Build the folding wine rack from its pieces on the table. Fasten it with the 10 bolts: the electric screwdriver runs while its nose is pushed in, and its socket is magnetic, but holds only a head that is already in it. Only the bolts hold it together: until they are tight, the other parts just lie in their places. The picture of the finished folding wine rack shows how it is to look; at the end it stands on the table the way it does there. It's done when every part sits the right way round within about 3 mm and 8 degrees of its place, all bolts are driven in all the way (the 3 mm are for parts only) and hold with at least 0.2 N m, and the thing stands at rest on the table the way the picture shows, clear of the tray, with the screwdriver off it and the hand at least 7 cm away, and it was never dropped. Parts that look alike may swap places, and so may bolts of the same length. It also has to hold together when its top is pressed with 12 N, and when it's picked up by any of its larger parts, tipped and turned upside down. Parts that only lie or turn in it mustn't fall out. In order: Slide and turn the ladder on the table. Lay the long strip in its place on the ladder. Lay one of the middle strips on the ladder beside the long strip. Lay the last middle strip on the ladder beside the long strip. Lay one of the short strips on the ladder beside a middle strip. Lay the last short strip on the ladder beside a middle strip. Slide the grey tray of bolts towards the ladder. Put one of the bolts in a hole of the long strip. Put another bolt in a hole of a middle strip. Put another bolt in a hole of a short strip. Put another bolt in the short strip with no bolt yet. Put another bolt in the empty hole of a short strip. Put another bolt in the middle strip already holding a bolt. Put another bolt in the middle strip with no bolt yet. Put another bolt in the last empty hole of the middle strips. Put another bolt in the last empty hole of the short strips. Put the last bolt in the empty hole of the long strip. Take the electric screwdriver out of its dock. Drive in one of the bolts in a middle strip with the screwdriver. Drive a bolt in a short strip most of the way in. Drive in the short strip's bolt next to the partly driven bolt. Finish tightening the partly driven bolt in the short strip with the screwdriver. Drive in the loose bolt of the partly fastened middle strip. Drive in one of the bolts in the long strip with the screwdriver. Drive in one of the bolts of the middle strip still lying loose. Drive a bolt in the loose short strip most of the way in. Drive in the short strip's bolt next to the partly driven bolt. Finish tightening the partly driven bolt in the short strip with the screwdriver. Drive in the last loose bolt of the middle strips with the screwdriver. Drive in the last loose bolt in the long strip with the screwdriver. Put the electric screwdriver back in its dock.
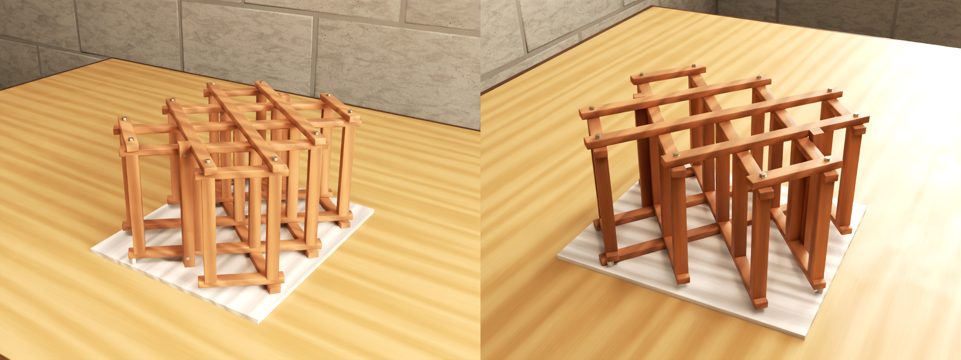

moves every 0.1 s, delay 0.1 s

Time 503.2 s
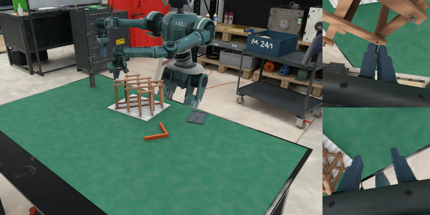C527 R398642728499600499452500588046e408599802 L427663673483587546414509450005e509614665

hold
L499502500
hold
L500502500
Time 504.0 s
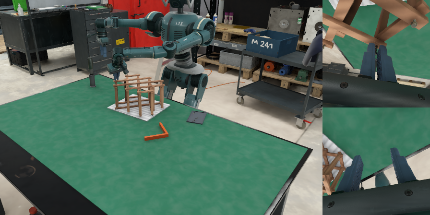C527 R399642728499600499452500588046e408599802 L427665673484587546414510450005e508615666

L500502500
L500502500
L500502500
L500502500
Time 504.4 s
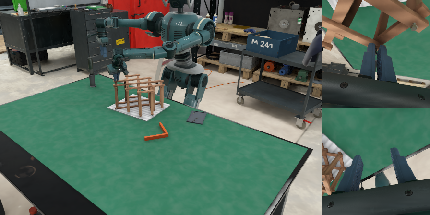C527 R399642728499600499452500588046e408599802 L427666672484587546414510450005e508615666

hold
L500501500
hold
L500501500
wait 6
L500501500500500499507
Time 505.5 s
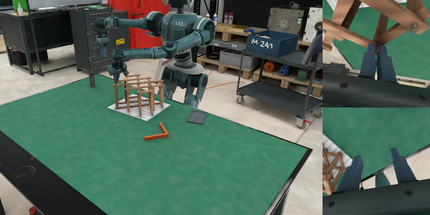C527 R399642728499600499452500588046e408599802 L427666672483587546414510450005e508615666

hold
L500501500500500500514
L500501500500500500504
hold
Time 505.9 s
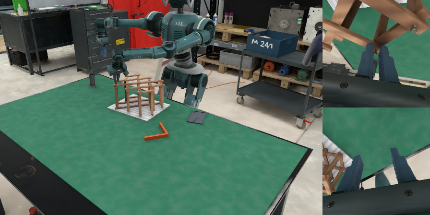C527 R398642728499600499452500588046e408599802 L427667672484587546414511450019e508615667

L499498500500500500495
L500496500500500500511
L500493500
L500492500500500500503
